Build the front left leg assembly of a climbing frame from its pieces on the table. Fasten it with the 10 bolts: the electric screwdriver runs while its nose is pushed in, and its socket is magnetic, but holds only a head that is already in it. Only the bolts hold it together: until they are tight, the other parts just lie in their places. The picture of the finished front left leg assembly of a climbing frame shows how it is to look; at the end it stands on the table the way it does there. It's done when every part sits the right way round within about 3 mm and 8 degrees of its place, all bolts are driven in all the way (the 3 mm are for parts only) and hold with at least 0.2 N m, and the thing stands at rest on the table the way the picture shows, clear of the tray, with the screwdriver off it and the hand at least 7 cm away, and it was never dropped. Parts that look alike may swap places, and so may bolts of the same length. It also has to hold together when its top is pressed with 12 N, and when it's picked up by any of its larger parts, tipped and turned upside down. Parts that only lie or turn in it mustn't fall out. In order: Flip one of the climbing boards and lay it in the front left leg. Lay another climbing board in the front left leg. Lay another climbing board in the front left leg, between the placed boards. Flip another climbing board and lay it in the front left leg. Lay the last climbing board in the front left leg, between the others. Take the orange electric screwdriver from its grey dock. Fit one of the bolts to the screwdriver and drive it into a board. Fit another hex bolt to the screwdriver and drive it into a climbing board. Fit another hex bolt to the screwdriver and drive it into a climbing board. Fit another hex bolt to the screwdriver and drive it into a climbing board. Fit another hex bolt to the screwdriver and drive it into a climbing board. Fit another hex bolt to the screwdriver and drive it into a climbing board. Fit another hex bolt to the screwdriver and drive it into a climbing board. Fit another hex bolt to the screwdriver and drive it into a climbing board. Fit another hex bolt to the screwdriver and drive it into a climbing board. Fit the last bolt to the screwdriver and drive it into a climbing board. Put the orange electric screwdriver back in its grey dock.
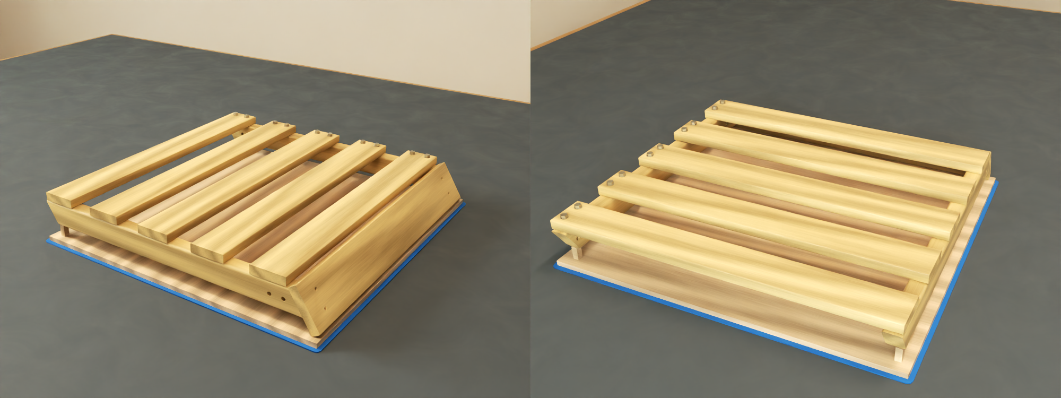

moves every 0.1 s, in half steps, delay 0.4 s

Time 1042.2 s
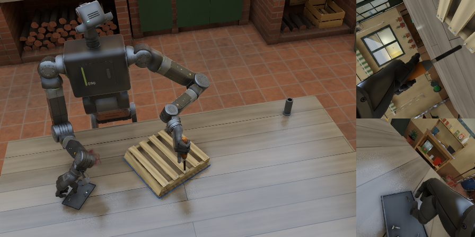C543 R356847496488599495409487460002t517534606i518560608m507543574r490541566l479539560e341818571 L508799512586531459546487588000t566404578i522470572m506472561r489473554l472460569e515790623

hold
L497498503
L495498507
L493498508
L497498505
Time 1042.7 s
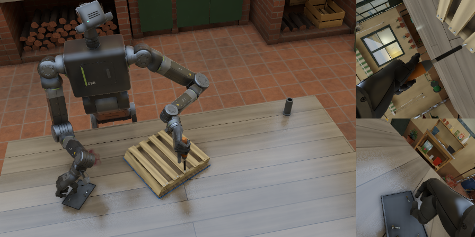C543 R356847496488599495409487460002t517534606i518560608m507543574r490541566l479539560e341818571 L508799512586531460546487588000t566404578i522470571m506472561r489473554l472460569e515790622

L500496500
L503494497
L506496498
L502496499
L496498498
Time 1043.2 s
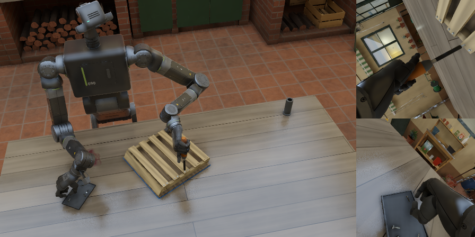C543 R356847496488599495409487460002t517534606i518560608m507543574r490541566l479539560e341818571 L508800513586531459546487588000t566404578i522470572m506472561r489473554l472460569e515790623

L492498496
L492500496
L494498499
L498498504
hold
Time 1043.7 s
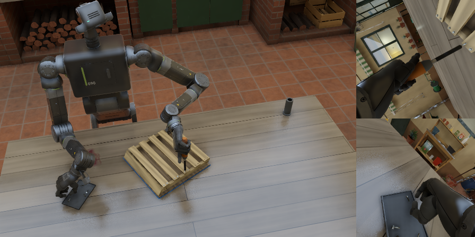C543 R356847496488599495409487460002t517534606i518560608m507543574r490541566l479539560e341818571 L509800512586531460546487588000t566404578i522470572m506472561r489473554l472460569e515790623

L500496503
hold
hold
hold
Le477530506
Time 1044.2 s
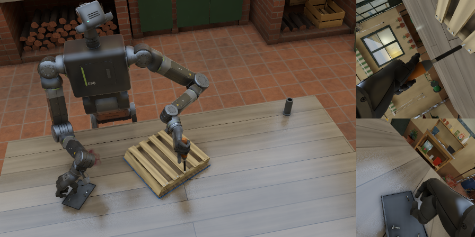C543 R356847496488599495409487460002t517534606i518560608m507543574r490541566l479539560e341818571 L508800512586531459546487588000t566404578i522470572m506472561r489473554l472460569e515790623

hold
hold
L497498500
L497500500
L497502500
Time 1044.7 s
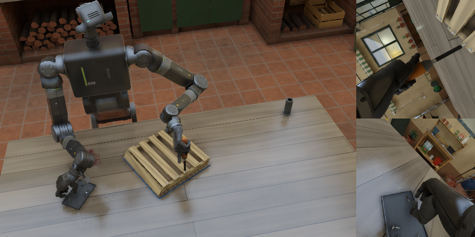C543 R356847496488599495409487460002t517534606i518560608m507543574r490541566l479539560e341818571 L508800512586531459546487588000t566404578i522470572m506472561r489473554l472460569e513792623

hold
L497500500
hold
hold
hold
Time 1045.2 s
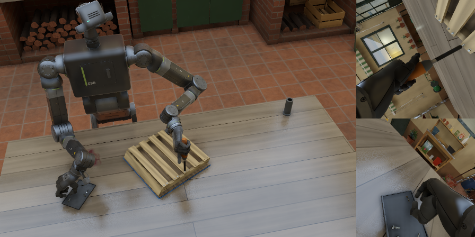C543 R356847496488599495409487460002t517534606i518560608m507543574r490541566l479539560e341818571 L508801512586531459546487588000t566404578i522470572m506472561r489473554l472460569e512794624

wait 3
L498498501
L498504501
L498510501
L497514500
L497516500
L497516500
hold
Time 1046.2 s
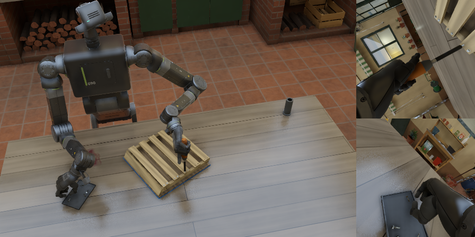C543 R356847496488599495409487460002t517534606i518560608m507543574r490541566l479539560e341818571 L508801512586531459546487588000t566404578i522470572m506472561r489473554l472460569e512794624

L500512500
hold
L500514500
L500514500
L501514502
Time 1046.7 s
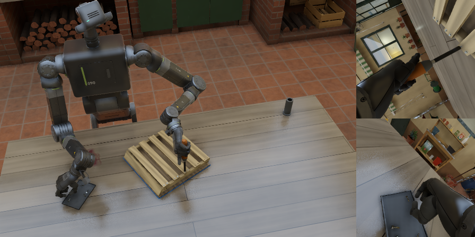C543 R356846497488599495409487460002t517534606i518560608m507543574r490541566l479539560e341818571 L508803512586531459546487588000t566404578i522470571m506472561r489473554l472460569e511795624

hold
L500514500
hold
L500512500
hold
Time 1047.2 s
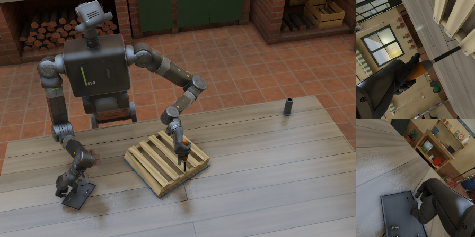C543 R356846497488599495409487460002t517534606i518560608m507543574r490541566l479539560e341818571 L509803512586531459546488588000t566404578i522470571m506472561r489473554l472460569e511795625

hold
hold
hold
hold
hold
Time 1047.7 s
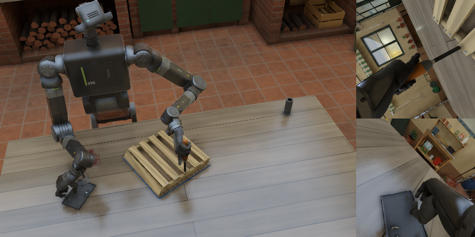C543 R356846497488599495409487460002t517534606i518560608m507543574r490541566l479539560e341818571 L509803512586532459546488588000t566404578i522470571m506472561r489473554l472460569e511795625

hold
L500512500
hold
hold
hold
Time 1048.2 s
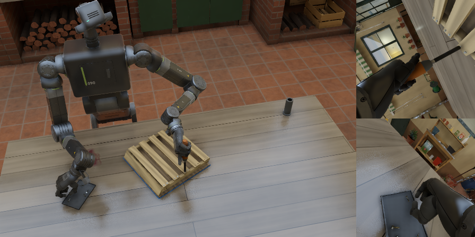C543 R356846497488599495409487460002t517534606i518560608m507543574r490541566l479539560e341818571 L509804512586532459546488588000t566404578i522470571m506472561r489473554l472460569e511795625

hold
L500512500
hold
hold
hold
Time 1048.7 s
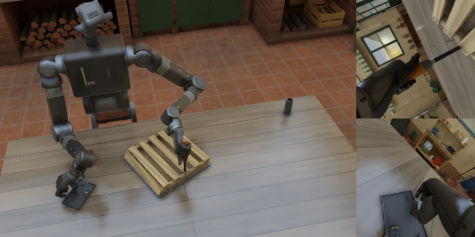C543 R356846497488599495409487460002t517534606i518560608m507543574r490541566l479539560e341818571 L509804512586532459546488588000t566404578i522470571m506472561r489473554l472460569e511795625

L500512500
hold
hold
hold
L500512500
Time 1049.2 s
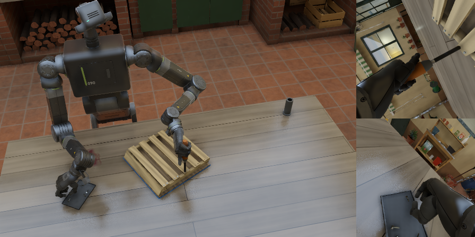C543 R356846497488599495409487460002t517534606i518560608m507543574r490541566l479539560e341818571 L509804512586532459546488588000t566404578i522470571m506472561r489473554l472460569e511795625

hold
hold
hold
L499512498
hold
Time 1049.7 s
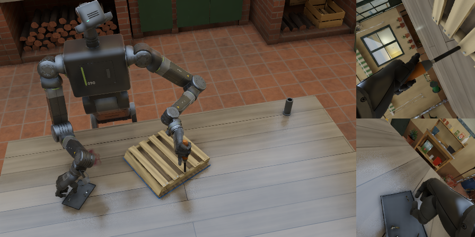C543 R356846497488599495409487460002t517534606i518560608m507543574r490541566l479539560e341818571 L509804512586532459546488588000t566404578i522470571m506472561r489473554l472460569e511795625

L498512501
hold
hold
hold
L500512500
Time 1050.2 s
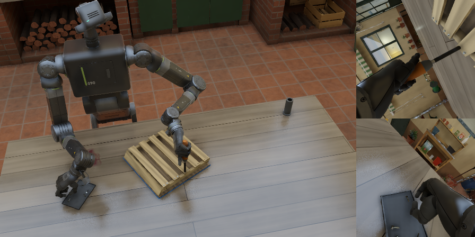C543 R356846497488599495409487460002t517534606i518560608m507543574r490541566l479539560e341818571 L509804512586532459546488588000t566404578i522470571m506472561r489473554l472460569e511795625

hold
hold
hold
hold
L500512500
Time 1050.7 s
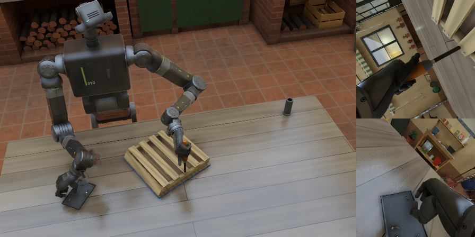C543 R356846497488599495409487460002t517534606i518560608m507543574r490541566l479539560e341818571 L509804513586532459546488588000t566404578i522470571m506472561r489473554l472460569e511795625

Ll500500498
hold
hold
hold
hold
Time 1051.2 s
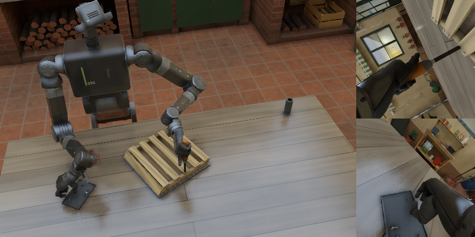C543 R356846497488599495409487460002t517534606i518560608m507543574r490541566l479539560e341818571 L509804513586532460546488588000t565404578i522470571m506472561r489473554l472461569e511795625

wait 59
R501502494500504500500 L497510500
R501506492500510500500 L497506500
R503512485500518500500 L497500500
R502518480500524500500 L496494501
R503518482500520500500 L496488501
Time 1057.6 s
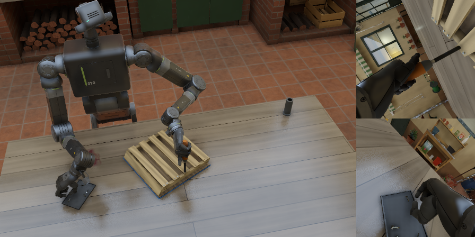C543 R356846497488599495409487460002t517534606i518560608m507543574r490541566l479539560e341818571 L509805512586532459546488588000t565404578i522470571m506472561r489473554l472461569e511795625

R502516490500512500500 L496484501
R499510496499506498500 L496470501
L496460501
L497464500
L498474501
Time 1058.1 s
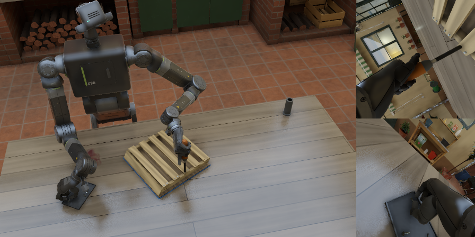C543 R357850493487599497404487474002t517534606i518560608m507543574r490541566l479539560e347816567 L509803513586531460546487588000t566404578i522470572m506472561r489473554l472461569e511795625

R498500501 L500482500
hold
hold
hold
hold
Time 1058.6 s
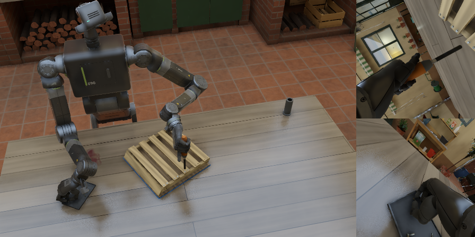C543 R357851493488599496404487476002t517534606i518560608m507543574r490541566l479539560e348815566 L508796512586531459546487588000t566404578i522470572m506472561r489473554l472461569e513793623

hold
R498500501
R498502501
hold
R497502500
R497504500t500500501
R497502500
Rt501502500i501497499m500500499r500500499l500500499
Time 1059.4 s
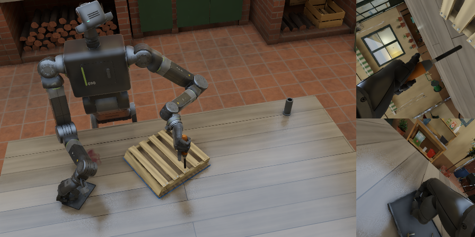C543 R357852493488599496404487476002t517534606i518560608m507543574r490541566l479539560e348815567 L509796512586531459546487588000t566404578i522470572m506472561r489473554l472461569e513792623

Rt501504499i501495498m500500497r500500497l500500497
Rt501505498i501494497
Rt500505498m500500497r500500497l501500497
Rt499498502i499503502m499500502r500500502l500500502
Rr500500502l500500502
R498500501t499495503m500500502
R498502501t500498501i500500501m500500502r500500501l500500501
Rt500501500i500497499m500501500r500500499
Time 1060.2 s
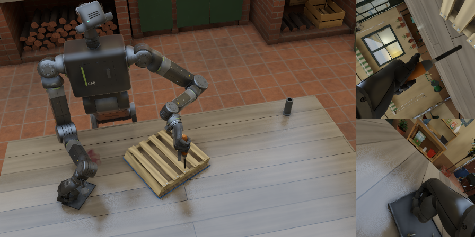C543 R357852493488599497404487476000t518539604i519554605m507543571r490540563l479539556e348815567 L509796512586531459546487588000t566404578i522470572m506472561r489473554l472461569e513792623

Rt501504498i501495497m500500497r500500497l500500498
Rt501505498i501494497l501500497
Ri501496499m500500497r500500497
Rt500501500i500499500m500500497r500500497l501501498
Rt500499501m500500497l500500498
